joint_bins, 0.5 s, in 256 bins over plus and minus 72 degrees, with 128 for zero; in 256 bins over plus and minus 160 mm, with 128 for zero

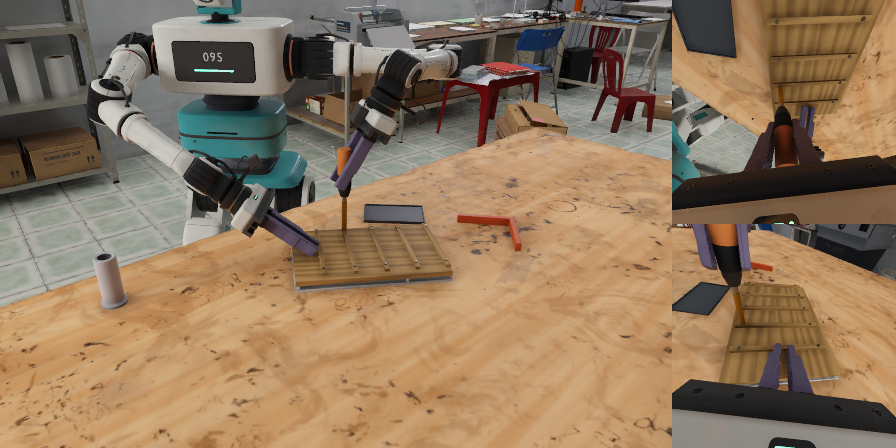R joints 82 -10 -112 56 -33 27 -65, 466 290 40, -4 81 -58, 100 5 0, 12. L joints 101 95 -95 117 -66 76 132, 374 337 154, 18 -46 -87, 93 36 0, 30. Torso joints 282. Base. Camera 1405 475 580, -88 -13 -45, -14 99 0

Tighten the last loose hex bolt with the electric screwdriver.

128 128 128 128 128 128 128 24 128 118 132 132 127 126 139 0 128 128 128 128
